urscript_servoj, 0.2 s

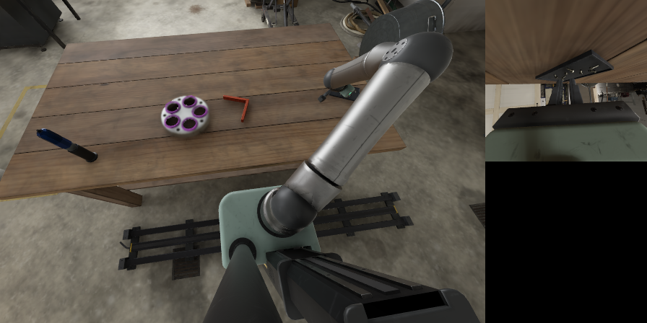R joints 50 49 25 96 -112 41 -56, 573 -460 34, 30 -73 -61, 92 38 0, 13. Torso joints 404. Base. Camera -9 142 631, 40 -5 -91, -13 -99 0
servoj([0.8790, 0.8546, 0.4349, 1.6726, -1.9516, 0.7232, -0.9817])
rq_move(225)
set_torso([0.404])
set_base([0.000, 0.000, 0.0000])

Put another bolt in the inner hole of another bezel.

servoj([0.8774, 0.8637, 0.4308, 1.6679, -1.9607, 0.7223, -0.9737])
